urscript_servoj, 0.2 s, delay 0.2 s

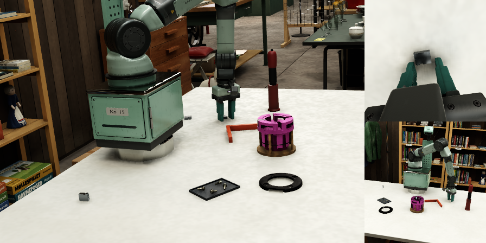R joints -50 59 19 112 -50 13 -30, 154 372 13, -8 7 -99, 65 76 0, 36. Camera 847 -1475 603, -41 86 -29, 91 40 -8
servoj([-0.8796, 1.0361, 0.3301, 1.9596, -0.8678, 0.2332, -0.5318])
rq_move(159)

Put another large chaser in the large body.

servoj([-0.8769, 1.0367, 0.3315, 1.9590, -0.8680, 0.2343, -0.5339])
rq_move(255)
